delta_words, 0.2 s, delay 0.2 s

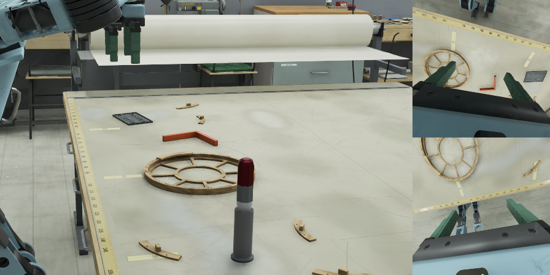R -173 256 1589, 0 100 0, 24 0 -97, 110. L -264 305 1894, 0 100 1, -25 -1 97, 110. Base. Camera 620, 1 28 96, 100 -2 0

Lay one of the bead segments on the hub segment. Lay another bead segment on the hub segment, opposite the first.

R away 1 tipaway 0 L away 1 tipaway 0 B535557500
